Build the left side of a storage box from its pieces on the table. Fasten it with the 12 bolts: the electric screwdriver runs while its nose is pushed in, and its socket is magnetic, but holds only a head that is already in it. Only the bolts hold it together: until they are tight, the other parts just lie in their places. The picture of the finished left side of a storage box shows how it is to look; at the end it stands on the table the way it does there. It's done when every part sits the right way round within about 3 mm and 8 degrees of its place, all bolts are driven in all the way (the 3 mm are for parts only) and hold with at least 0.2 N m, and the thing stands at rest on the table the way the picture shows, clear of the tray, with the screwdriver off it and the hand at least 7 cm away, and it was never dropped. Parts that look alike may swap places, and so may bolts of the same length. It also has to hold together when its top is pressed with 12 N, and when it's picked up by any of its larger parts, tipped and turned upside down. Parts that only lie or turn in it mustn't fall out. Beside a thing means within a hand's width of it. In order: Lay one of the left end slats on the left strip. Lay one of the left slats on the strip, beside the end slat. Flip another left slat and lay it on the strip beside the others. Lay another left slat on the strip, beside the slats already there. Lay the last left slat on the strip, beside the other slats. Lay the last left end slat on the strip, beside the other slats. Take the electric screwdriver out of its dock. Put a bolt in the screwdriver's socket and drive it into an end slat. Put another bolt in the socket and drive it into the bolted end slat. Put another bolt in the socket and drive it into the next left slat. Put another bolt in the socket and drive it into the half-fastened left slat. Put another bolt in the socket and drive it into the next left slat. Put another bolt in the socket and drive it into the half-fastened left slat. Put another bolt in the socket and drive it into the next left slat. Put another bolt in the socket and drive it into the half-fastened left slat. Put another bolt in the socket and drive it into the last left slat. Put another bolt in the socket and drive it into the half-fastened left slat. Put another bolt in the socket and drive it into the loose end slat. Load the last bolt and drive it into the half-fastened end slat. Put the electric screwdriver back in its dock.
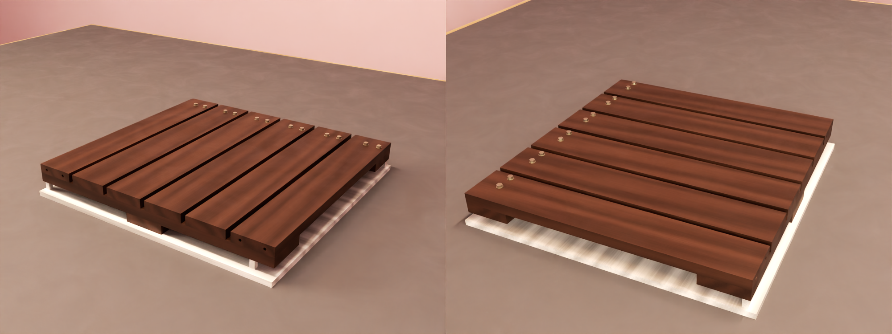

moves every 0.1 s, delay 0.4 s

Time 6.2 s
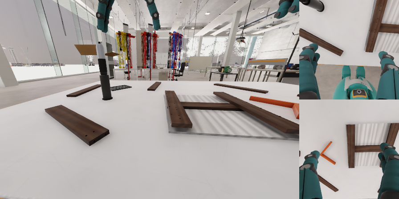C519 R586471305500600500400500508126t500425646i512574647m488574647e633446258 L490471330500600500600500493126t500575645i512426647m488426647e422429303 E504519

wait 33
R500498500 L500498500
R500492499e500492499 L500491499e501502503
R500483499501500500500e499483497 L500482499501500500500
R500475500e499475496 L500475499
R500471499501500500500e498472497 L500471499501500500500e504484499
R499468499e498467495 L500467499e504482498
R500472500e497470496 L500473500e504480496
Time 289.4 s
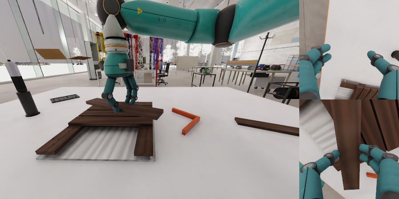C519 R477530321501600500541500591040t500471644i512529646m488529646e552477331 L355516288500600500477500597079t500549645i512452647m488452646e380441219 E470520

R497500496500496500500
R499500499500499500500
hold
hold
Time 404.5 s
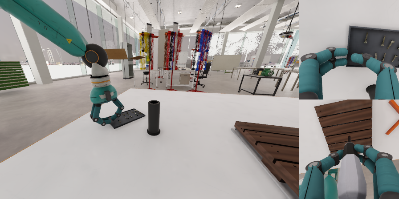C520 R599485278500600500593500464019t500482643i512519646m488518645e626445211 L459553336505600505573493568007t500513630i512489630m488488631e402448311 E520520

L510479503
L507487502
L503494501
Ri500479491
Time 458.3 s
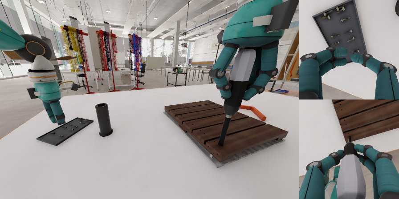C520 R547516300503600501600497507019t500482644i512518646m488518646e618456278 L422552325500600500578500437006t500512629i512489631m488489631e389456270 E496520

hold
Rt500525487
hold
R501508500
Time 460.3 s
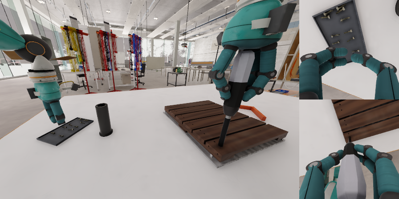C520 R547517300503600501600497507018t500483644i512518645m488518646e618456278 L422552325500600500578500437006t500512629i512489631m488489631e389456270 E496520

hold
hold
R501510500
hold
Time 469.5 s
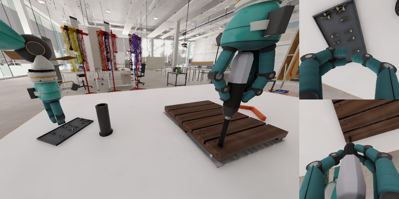C520 R547518300503600501600497507018t500483644i512519645m488518646e617456278 L422552325500600500578500437006t500512629i512489631m488489631e389456270 E496520

R501489499i500477491 L503516504
R501485500 L503516503500501500500
R500480500m500477490 L502513502500501500500
R500483499 L501511500500501500500
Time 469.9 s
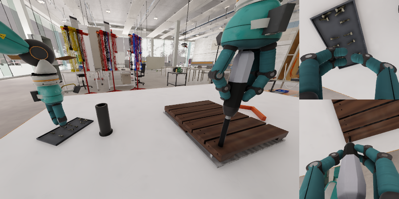C520 R547517300503600500600497507018t500483644i512519646m488518646e617456278 L423555326500600500577500436006t500512629i512489631m488489631e390457271 E496520

R500487500 L500509499
R500492500 L499506500
L500504500
L501503500
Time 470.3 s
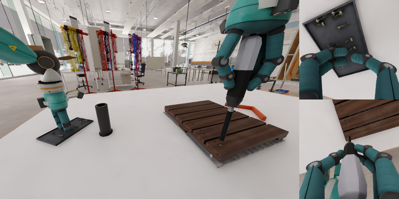C520 R548510299503600500600497507018t500483644i512519646m488518646e617454277 L424561327500600500575500434006t500512629i512489631m488489631e392461274 E496520

hold
hold
hold
hold
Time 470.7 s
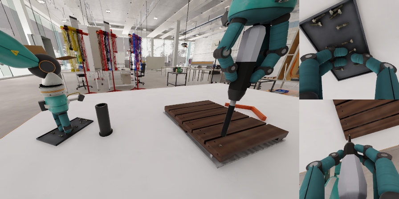C520 R548508299503600500600497507018t500483644i512519646m488518646e617452277 L424563328500600500575500434006t500512629i512489631m488489631e392463274 E496520

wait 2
Ri500477490
Lt500496500i500505500m500505500
hold
Lt500496500i500505500m500505500
Lt500496500i500504500m500504500
Lt500499499i500501499m500501499
Lt500495497i500505498m500504498
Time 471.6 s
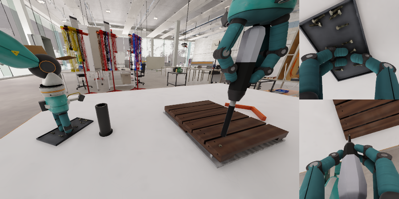C520 R548508299503600500600497507018t500483644i512519646m488518646e617452277 L424563328500600500575500434002t500510629i512491630m488491630e392463274 E496520

L499500500t500491494i500508496m500508496
L499498500i500508496m500508496
L500494500t500494496i500506497m500505498
L501490500
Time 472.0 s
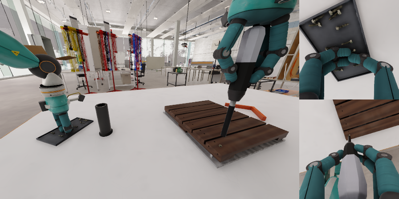C520 R547508299503600500600497507018t500483644i512519646m488518646e617452277 L424563328500600500575500434000t500507629i512495630m488495630e392463274 E496520

L500488500t500494496
L500488500t500493496m500504498
L500489500t500493495i500507496m500505497
L500493500
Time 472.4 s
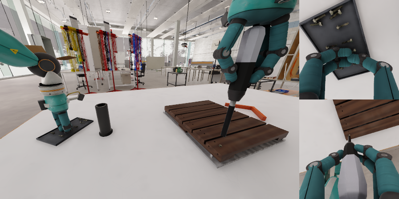C520 R547508299503600500600497507018t500483644i512519646m488518646e617452277 L424562327500600500575500434000t500505628i512496630m488498629e392462274 E496520

L500496500
Lt500492495
Lm500505497
hold
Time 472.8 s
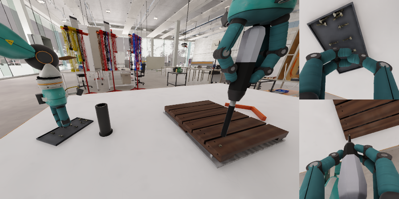C520 R548508299503600500600497507018t500483644i512519646m488518646e617452277 L424557328500600500575500434000t500505628i512496630m488498629e391460273 E496520

Lt500493495i500507496
Lm500504498
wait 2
Li500506497
hold
Lt500493496
hold
Lt500494496
Lt500495496i500505497m500503498
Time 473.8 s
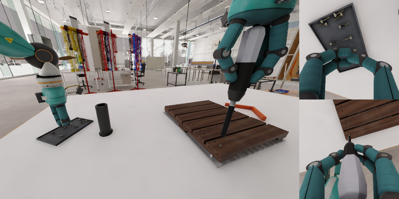C520 R548508299503600500600497507018t500483644i512519646m488518646e617452277 L424556328500600500575500434000t500504629i512496630m488498629e391459273 E496520

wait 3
Lm500504498
hold
hold
L501499500
L502496499
L505491498
L509483496
L514476494
L519469492
L523465491
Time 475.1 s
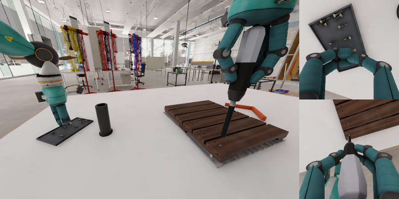C520 R548508299503600500600497507018t500483644i512519646m488518646e617452277 L425555327500600500575500434000t500504629i512496630m488498630e391459273 E496520

L525461490
L525460490e505477497
L525461489500500499500
R500499500500500501500 L525465488500499496500
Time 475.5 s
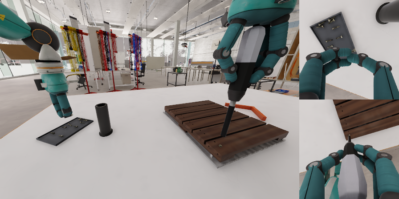C520 R548508299503600500600497507018t500483644i512519646m488518646e617452277 L432544324500600500575500434000t500504629i512496630m488498630e391453271 E496520

R498497501500499503500 L528471488500498491500
R496498501500499507500e507498492 L531481486499497486500
R494497502500498513500 L536490485500496480500
R492496501499497518500 L539497484500495476500
